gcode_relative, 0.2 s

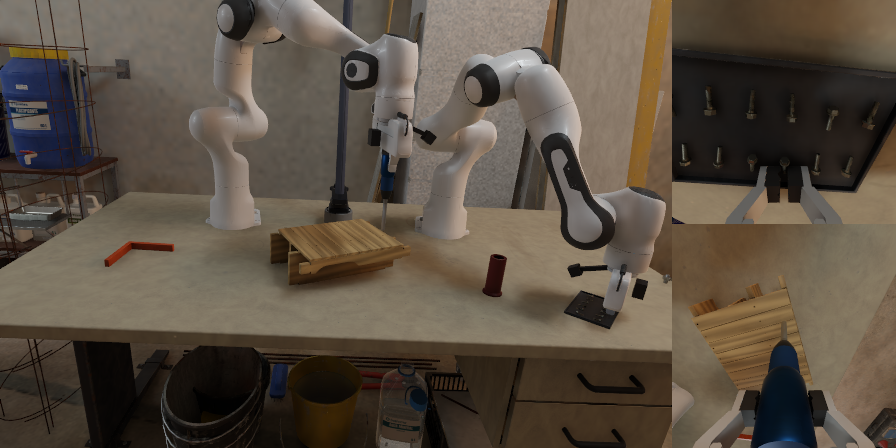R 441 104 307, 0 0 -100, 98 17 0, 37. L 567 645 16, 0 -1 -100, -81 59 0, 6. Camera 1473 -35 515, -94 2 -33, 0 100 5

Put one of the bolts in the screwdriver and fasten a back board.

T1 G91 G1 X0.0 Y0.0 Z0.0 A0.0 B0.0 C0.0 S26.9
T2 G91 G1 X0.0 Y0.0 Z0.0 A0.0 B0.0 C0.0 S0.0
